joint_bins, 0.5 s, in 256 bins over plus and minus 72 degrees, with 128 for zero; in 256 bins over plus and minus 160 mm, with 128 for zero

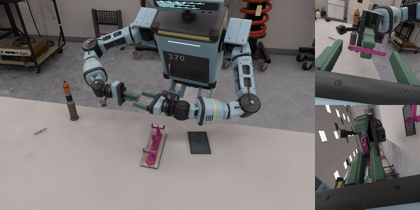R joints 86 60 -81 103 -6 47 -19, 465 -130 200, 0 100 -1, 1 -1 -100, 12. L joints 76 25 -70 97 141 -26 95, 465 -110 199, 0 -100 4, -100 0 -1, 85. Torso joints 410. Base. Camera 1295 331 861, -74 -31 -60, -39 92 0

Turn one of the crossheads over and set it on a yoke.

128 128 128 128 128 128 128 0 128 128 128 128 128 128 128 131 128 128 128 128
